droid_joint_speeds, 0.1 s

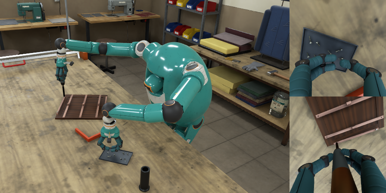R joints 57 74 -17 74 75 -103 -39, 521 -510 157, 5 2 -100, 71 70 5, 18, tips 0 -18 143, 12 16 144, -12 20 145. L joints 89 55 -79 96 -97 77 29, 504 165 32, 0 -1 -100, 85 -53 0, 7, tips 0 13 129, 12 -11 130, -12 -12 130. Torso joints 434. Base. Camera 950 1111 890, -49 -73 -47, -84 54 5

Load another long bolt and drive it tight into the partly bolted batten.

[0.00, 0.00, 0.00, 0.00, 0.00, 0.00, 0.00, 0.97, 0.000, 0.000, 0.000, 0.000, 0.000, 0.000, 0.000, 0.000, 0.000, 0.00, 0.00, 0.00, 0.00, 0.00, 0.00, 0.00, 0.95, 0.000, 0.000, 0.000, 0.000, 0.000, 0.000, 0.000, 0.000, 0.000, 0.000, 0.000, 0.000, 0.00]
